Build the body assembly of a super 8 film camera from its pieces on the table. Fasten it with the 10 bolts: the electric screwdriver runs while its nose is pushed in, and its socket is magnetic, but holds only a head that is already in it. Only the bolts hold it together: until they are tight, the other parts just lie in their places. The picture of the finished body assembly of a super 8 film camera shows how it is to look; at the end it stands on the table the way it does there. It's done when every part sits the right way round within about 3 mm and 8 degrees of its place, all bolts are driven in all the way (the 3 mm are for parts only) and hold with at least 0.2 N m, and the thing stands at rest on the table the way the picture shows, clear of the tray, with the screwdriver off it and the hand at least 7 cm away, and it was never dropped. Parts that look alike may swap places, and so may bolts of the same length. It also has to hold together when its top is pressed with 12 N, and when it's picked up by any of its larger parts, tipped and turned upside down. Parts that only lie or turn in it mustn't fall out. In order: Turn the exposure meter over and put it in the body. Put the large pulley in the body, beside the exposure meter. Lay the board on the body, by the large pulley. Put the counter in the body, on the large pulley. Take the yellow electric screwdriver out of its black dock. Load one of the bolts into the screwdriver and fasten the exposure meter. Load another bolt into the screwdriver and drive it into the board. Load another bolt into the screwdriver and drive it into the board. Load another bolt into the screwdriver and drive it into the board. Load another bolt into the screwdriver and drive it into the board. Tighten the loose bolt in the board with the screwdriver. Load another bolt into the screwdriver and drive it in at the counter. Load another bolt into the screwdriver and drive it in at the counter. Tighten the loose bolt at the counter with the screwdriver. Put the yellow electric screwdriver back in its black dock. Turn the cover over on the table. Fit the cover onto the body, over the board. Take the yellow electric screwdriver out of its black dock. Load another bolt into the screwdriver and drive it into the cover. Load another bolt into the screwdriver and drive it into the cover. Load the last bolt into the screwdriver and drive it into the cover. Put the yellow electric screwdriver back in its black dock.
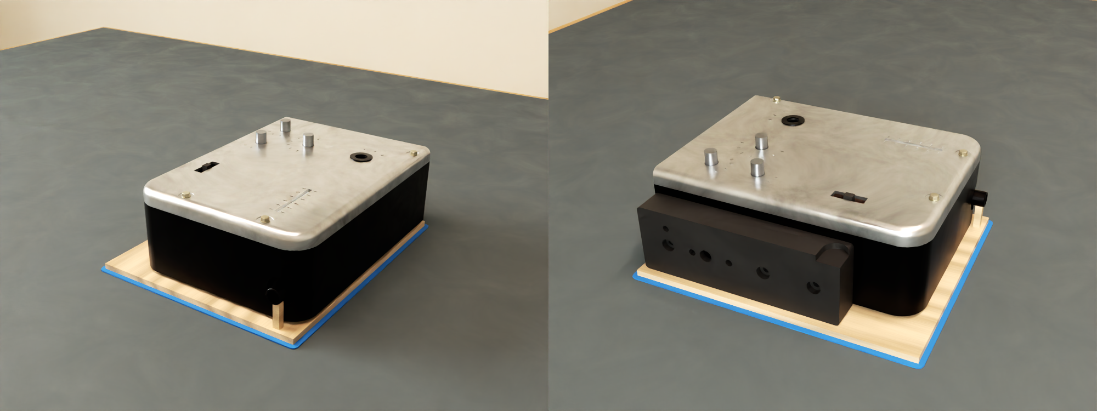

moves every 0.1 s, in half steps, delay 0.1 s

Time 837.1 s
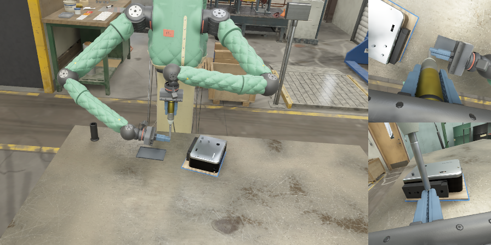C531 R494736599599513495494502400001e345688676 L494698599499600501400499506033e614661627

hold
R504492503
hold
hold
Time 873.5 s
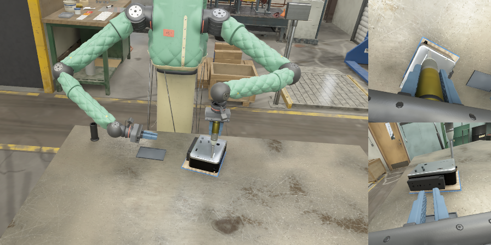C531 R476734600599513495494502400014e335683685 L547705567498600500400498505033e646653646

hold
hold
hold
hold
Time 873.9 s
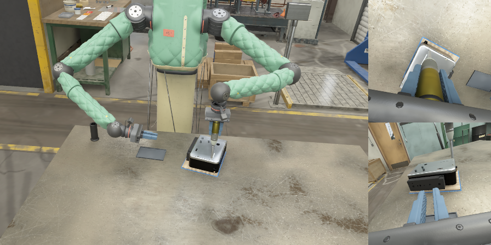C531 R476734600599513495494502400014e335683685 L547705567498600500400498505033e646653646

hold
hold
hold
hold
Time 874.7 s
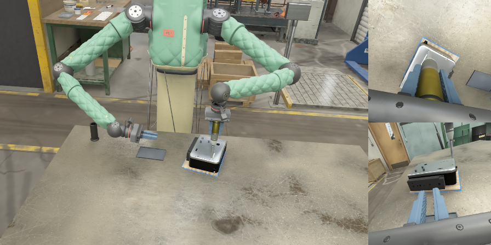C531 R476734600599513495494502400014e335683685 L547705567498600500400498505033e646653646

hold
hold
hold
L500504502
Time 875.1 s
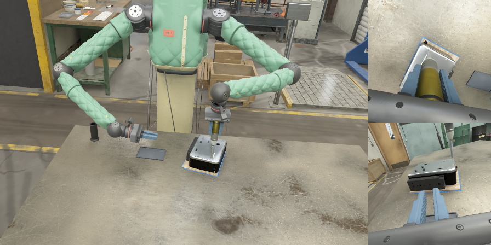C531 R476734600599513495494502400014e335683685 L547705567498600500400498505033e646653646

L500500502
L500490502
L499480504
L501474504
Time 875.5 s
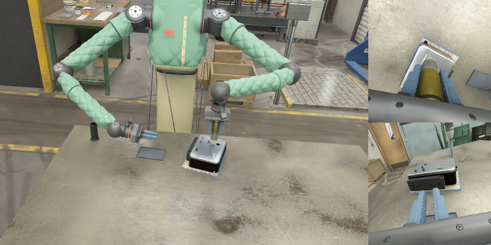C531 R476734600599513495494502400014e335683685 L547704567498600500400498505033e646653646

L502472502
L502478502
hold
hold
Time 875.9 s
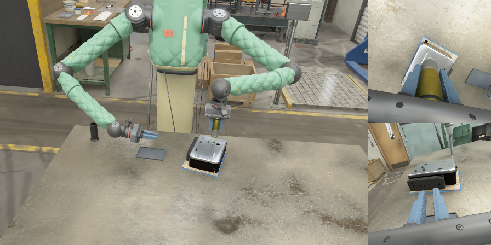C531 R476734600599513495494502400014e335683685 L547700567498600500400498506033e646652646

hold
hold
hold
hold
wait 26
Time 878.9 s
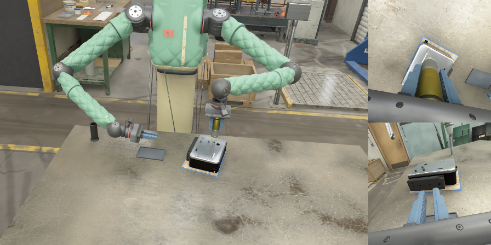C531 R476734600599513495494502400014e335683685 L547700567498600500400498506033e646651646

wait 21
L502500502
L504504503
L504506503
L502506502
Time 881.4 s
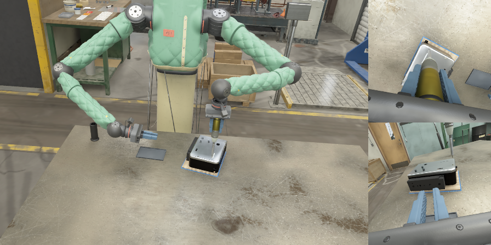C531 R476734600599513495494502400014e335683685 L547701567498600500400498506033e646652646

L502504502
L500502502
L500500502
hold
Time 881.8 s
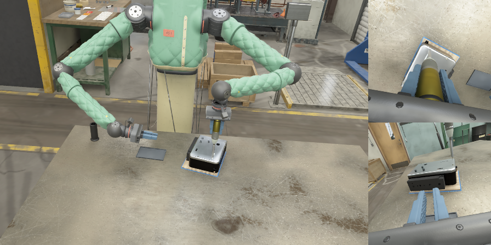C531 R476734600599513495494502400014e335683685 L548703567498600500400498505033e646653646

hold
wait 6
L502496502
hold
L502498502
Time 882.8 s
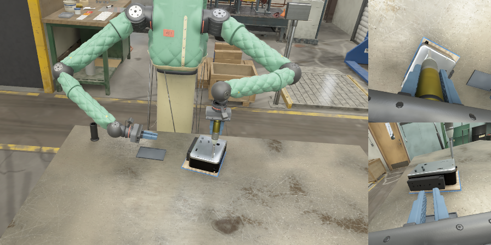C531 R476734600599513495494502400014e335683685 L548704567498600500400498506033e646653646

L500500502
L500502502
L500502502
hold
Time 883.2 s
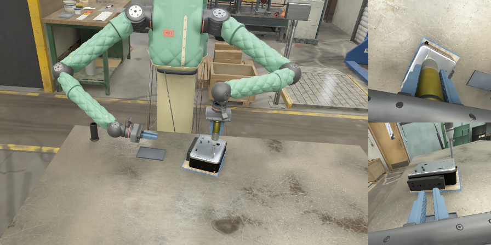C531 R476734600599513495494502400014e335683685 L548705567498600500400498506033e646653647

hold
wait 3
L500496502
L500498502
hold
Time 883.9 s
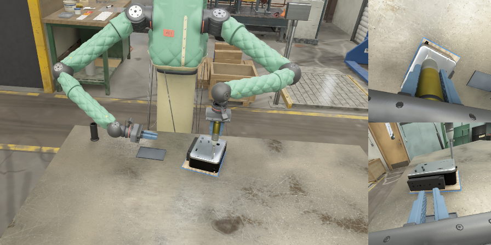C531 R476734600599513495494502400014e335683685 L548705567498600500400498506033e646653647

L500498502
L500500502
hold
L500498502
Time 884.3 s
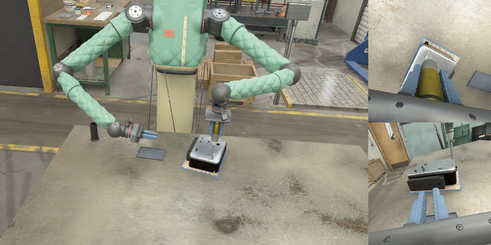C531 R476734600599513495494502400014e335683685 L548706567498600500400498506033e646654647

hold
hold
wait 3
L501500504
L501502504
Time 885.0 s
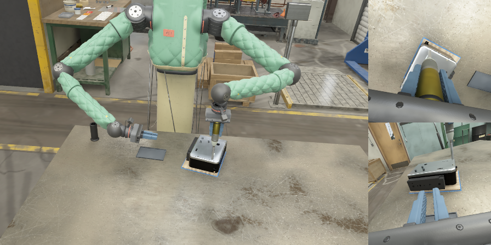C531 R476734600599513495494502400014e335683685 L548706567498600500400498506033e646654647

L501504504
hold
L499504504
hold
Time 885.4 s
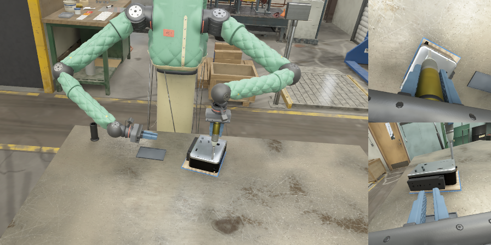C531 R476734600599513495494502400014e335683685 L548706567498600500400498505033e646654647

L501504504
L501504504
hold
hold
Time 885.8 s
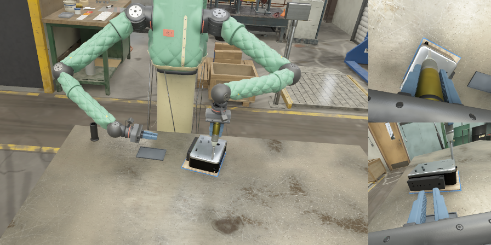C531 R476734600599513495494502400014e335683685 L548707567498600500400498505033e646654647

L502504502
L502506502
hold
L499504504
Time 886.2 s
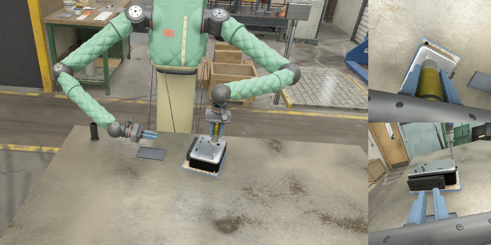C531 R476734600599513495494502400014e335683685 L548707567498600500400498505033e646654647

hold
hold
hold
L501504504
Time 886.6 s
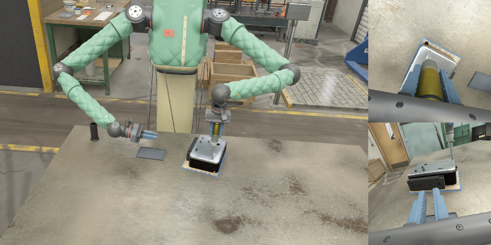C531 R476734600599513495494502400014e335683685 L548707567498600500400498505033e646654647

hold
hold
hold
hold
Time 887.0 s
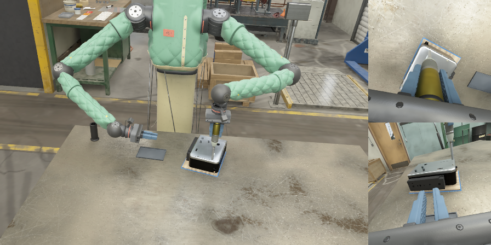C531 R476734600599513495494502400014e335683685 L548707567498600500400498505033e646654647

L501506504
hold
L501504504
hold
